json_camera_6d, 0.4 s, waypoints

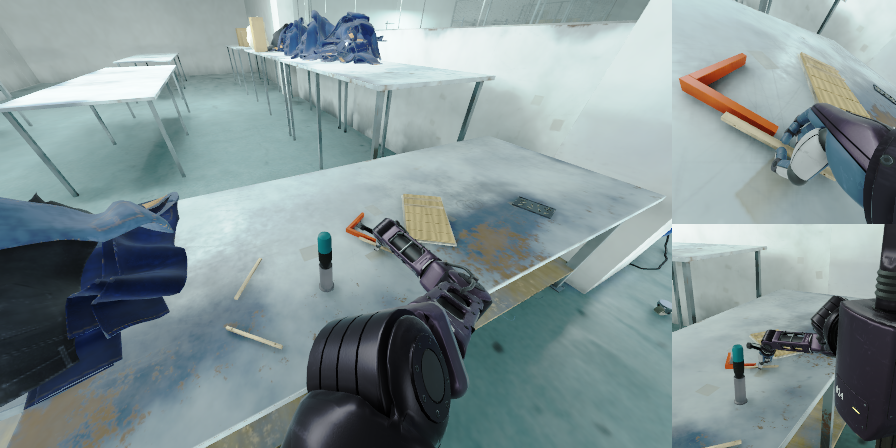R 157 84 845, -19 67 72, 59 -51 63, 0, tips 15 29 90, 16 47 92, 6 38 52, -9 36 47, -18 35 43. Base. Head -70 39. Camera 605, 0 -78 -63
{"arm": {"position": [0.157, 0.084, 0.845], "rotation": [-0.783, -0.545, 0.298, 0.591, -0.506, 0.628], "gripper": 0.000, "thumb": [0.015, 0.029, 0.090], "index": [0.016, 0.047, 0.092], "middle": [0.006, 0.038, 0.052], "ring": [-0.009, 0.036, 0.047], "little": [-0.018, 0.035, 0.043]}, "base": [0.000, 0.000, 0.000], "head": [-1.230, 0.682]}

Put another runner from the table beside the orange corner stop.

{"arm": {"position": [0.158, 0.088, 0.853], "rotation": [-0.784, -0.545, 0.298, 0.592, -0.509, 0.625], "gripper": 0.001, "thumb": [0.017, 0.043, 0.082], "index": [0.018, 0.033, 0.082], "middle": [0.006, 0.038, 0.052], "ring": [-0.009, 0.036, 0.047], "little": [-0.018, 0.034, 0.043]}, "base": [0.000, 0.000, 0.000], "head": [-1.228, 0.682]}
